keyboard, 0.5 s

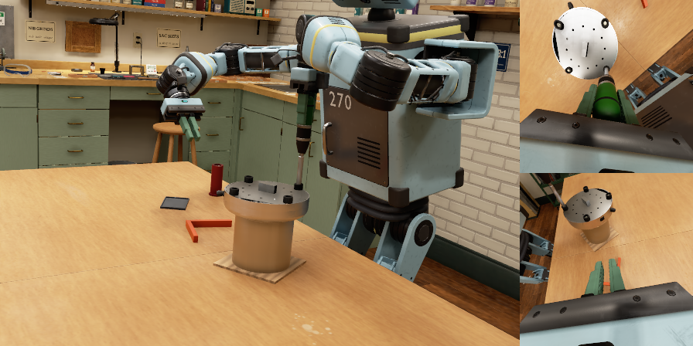R -158 310 1638, 41 64 -65, -84 0 -53, 11. L 127 209 1446, 0 100 0, 49 0 87, 35. Base. Camera 572, 2 24 97, 100 -8 0

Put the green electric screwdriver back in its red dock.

L> a1 f1 x10
